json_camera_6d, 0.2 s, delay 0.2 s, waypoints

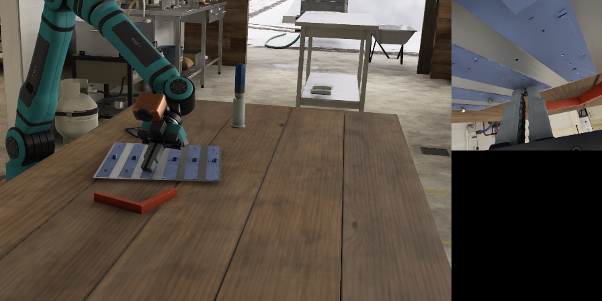R -193 39 1516, -31 82 -48, 92 14 -35, 6. Base. Camera 502, 3 -96 -29
{"arm": {"position": [-0.193, 0.039, 1.516], "rotation": [0.221, 0.556, 0.801, 0.925, 0.142, -0.353], "gripper": 0.006}, "base": [0.000, 0.000, 0.000]}

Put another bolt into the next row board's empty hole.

{"arm": {"position": [-0.192, 0.041, 1.516], "rotation": [0.218, 0.563, 0.797, 0.925, 0.142, -0.353], "gripper": 0.000}, "base": [0.000, 0.000, 0.000]}
